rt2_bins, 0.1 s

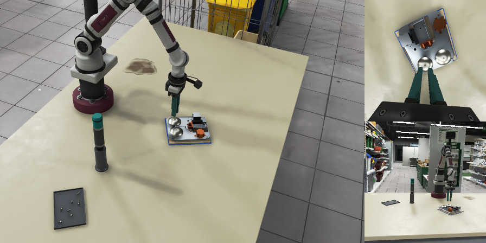R 371 6 835, 0 0 -100, 1 -100 0, 14. Camera 786 -1160 1820, -24 73 -64, 93 36 7

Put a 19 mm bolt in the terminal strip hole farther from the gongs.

0 127 119 139 129 130 121 210
